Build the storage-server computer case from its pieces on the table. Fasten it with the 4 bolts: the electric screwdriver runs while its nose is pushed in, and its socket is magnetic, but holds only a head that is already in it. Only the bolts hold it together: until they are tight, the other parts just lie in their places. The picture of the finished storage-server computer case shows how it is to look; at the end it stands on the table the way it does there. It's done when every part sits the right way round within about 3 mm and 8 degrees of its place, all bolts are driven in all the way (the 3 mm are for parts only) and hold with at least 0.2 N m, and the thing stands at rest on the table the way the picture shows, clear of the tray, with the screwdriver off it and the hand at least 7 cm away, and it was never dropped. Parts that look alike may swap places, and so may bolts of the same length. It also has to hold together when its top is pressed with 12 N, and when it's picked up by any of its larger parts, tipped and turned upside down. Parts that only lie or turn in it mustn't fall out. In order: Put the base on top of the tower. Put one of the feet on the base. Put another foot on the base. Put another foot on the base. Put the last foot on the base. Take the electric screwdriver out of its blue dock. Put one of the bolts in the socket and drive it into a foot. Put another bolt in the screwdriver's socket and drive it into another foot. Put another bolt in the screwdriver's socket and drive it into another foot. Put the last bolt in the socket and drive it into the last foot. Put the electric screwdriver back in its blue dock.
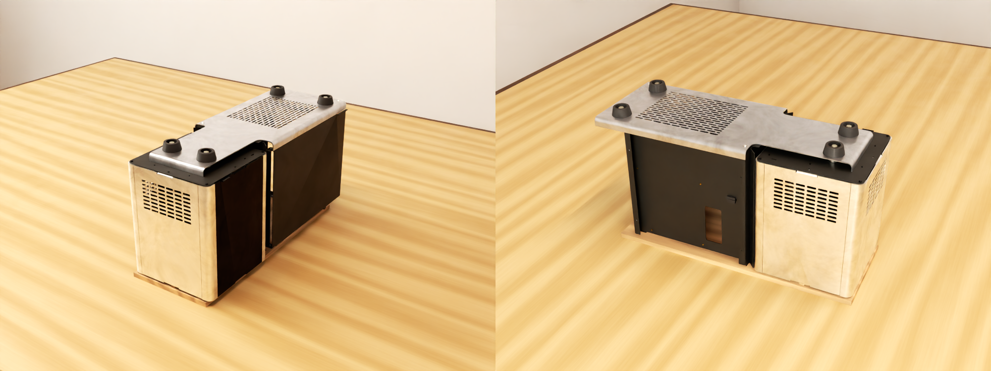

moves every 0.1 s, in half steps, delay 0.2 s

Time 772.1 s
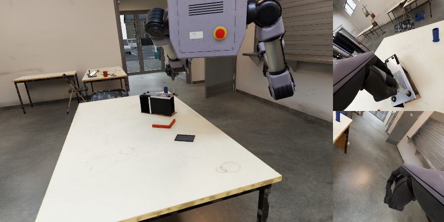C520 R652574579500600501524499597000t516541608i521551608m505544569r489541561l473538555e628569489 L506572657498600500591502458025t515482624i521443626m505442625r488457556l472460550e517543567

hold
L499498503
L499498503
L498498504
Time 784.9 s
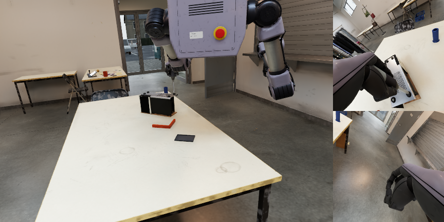C520 R652574579500600501524499597000t516541608i521551608m505544569r489541561l473538555e628569489 L505572658498600500591502458025t514482624i521443626m505442625r488457556l472460550e517542568

hold
hold
hold
hold
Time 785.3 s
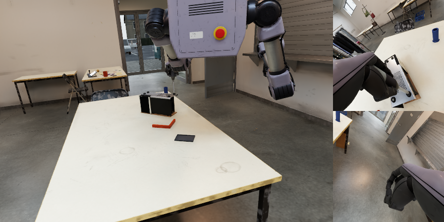C520 R652574579500600501524499597000t516541608i521551608m505544569r489541561l473538555e628569489 L506572658498600500591502458025t514482624i521443626m505442625r488457556l472460550e517542568

hold
hold
hold
hold
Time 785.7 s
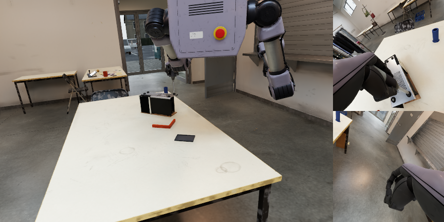C520 R652574579500600501524499597000t516541608i521551608m505544569r489541561l473538555e628569489 L506572658498600500591502458025t514482624i521443626m505442625r488457556l472460550e517542568

hold
hold
hold
hold
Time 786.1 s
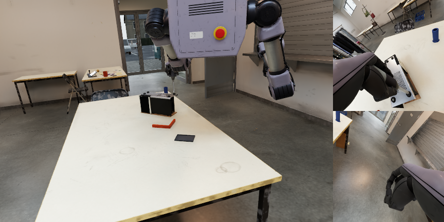C520 R652574579500600501524499597000t516541608i521551608m505544569r489541561l473538555e628569489 L506572658498600500591502458025t514482624i521443626m505442625r488457556l472460550e517542568

hold
hold
hold
hold
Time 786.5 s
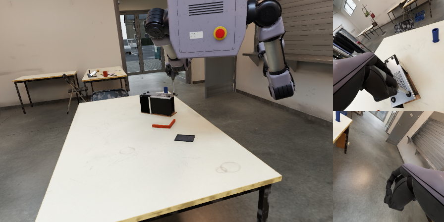C520 R652574579500600501524499597000t516541608i521551608m505544569r489541561l473538555e628569489 L506572658498600500591502458025t514482624i521443626m505442625r488457556l472460550e517542568

hold
hold
hold
hold
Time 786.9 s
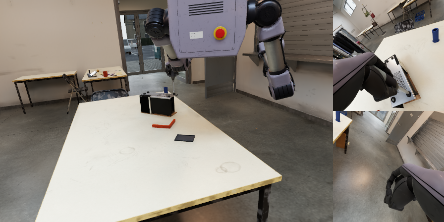C520 R652574579500600501524499597000t516541608i521551608m505544569r489541561l473538555e628569489 L506572658498600500591502458025t514482624i521443626m505442625r488457556l472460550e517542568

hold
hold
hold
hold
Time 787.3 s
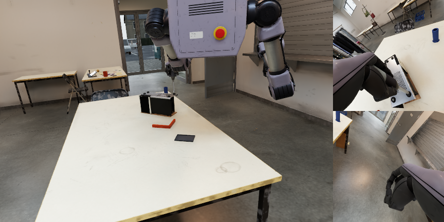C520 R652574579500600501524499597000t516541608i521551608m505544569r489541561l473538555e628569489 L506572658498600500591502458025t514482624i521443626m505442625r488457556l472460550e517542568

hold
hold
hold
hold
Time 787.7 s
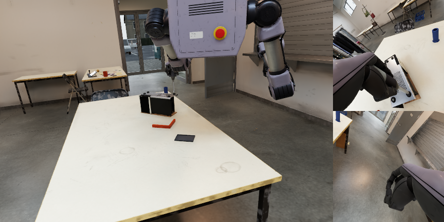C520 R652574579500600501524499597000t516541608i521551608m505544569r489541561l473538555e628569489 L506572658498600500591502458025t514482624i521443626m505442625r488457556l472460550e517542568

hold
hold
hold
hold
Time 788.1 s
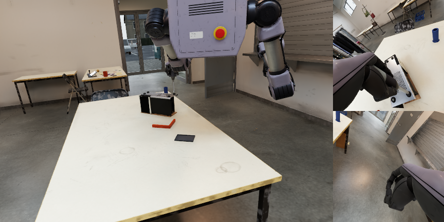C520 R652574579500600501524499597000t516541608i521551608m505544569r489541561l473538555e628569489 L505572658498600500591502458025t514482624i521443626m505442625r488457556l472460550e517542568

hold
hold
hold
hold
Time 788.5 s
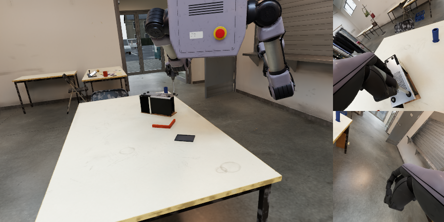C520 R652574579500600501524499597000t516541608i521551608m505544569r489541561l473538555e628569489 L506572658498600500591502458025t514482624i521443626m505442625r488457556l472460550e517542568

L502498499
L504496495
L504498495
L503502498
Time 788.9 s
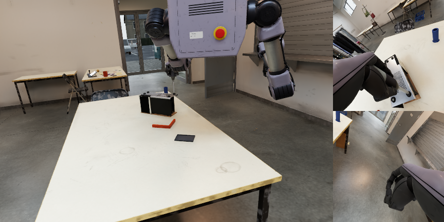C520 R652574579500600501524499597000t516541608i521551608m505544569r489541561l473538555e628569489 L506572657498600500591502458025t514482624i521443626m505442625r488457556l472460550e517542568

L501504502
hold
L498500501
L498498501
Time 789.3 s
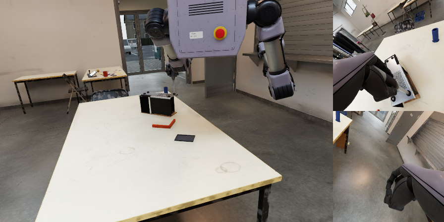C520 R652574579500600501524499597000t516541608i521551608m505544569r489541561l473538555e628569489 L506572657498600500591502458025t514482624i521443626m505442625r488457556l472460550e517542568

L498498501
L497500499
L499502498
L501500497
